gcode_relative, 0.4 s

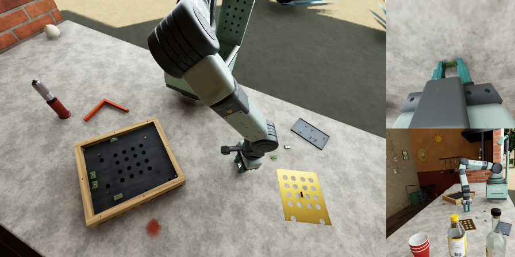R 283 322 13, 0 1 -100, 79 61 0, 33. Camera 604 231 644, -51 -19 -84, -44 89 6

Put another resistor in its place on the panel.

G91 G1 X0.0 Y0.0 Z1.0 A0.0 B0.0 C0.0 S20.7
